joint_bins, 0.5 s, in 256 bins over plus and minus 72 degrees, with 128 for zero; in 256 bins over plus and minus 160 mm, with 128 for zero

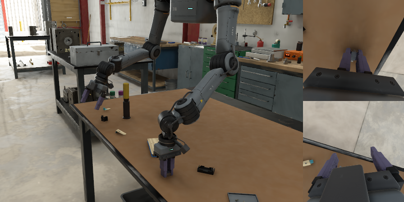R joints 2 15 -17 87 -13 -56 3, 521 -218 130, 47 3 -88, 45 -87 22, 94. L joints 9 17 6 55 -35 -61 -66, 420 404 12, 0 0 -100, 100 3 0, 19. Torso joints 628. Base. Camera 944 1218 594, -47 -84 -29, -87 49 1

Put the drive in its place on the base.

128 128 128 128 128 128 128 255 126 127 132 133 127 124 127 29 128 128 128 128
